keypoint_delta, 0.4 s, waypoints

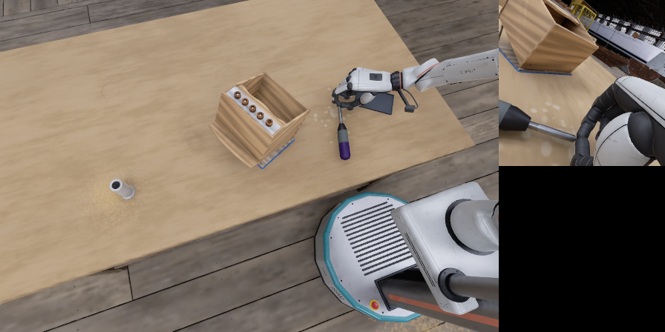R 367 826 566, -38 93 -2, -89 -36 27, 0, tips 24 58 154, 27 74 156, 10 63 96, -14 59 86, -31 57 77. Base. Camera 838, 2 94 35, 100 -3 0

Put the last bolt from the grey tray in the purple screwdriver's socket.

R461493500580510498576523497t501504498i500497499m500500500r500500500l501500500 B500500500
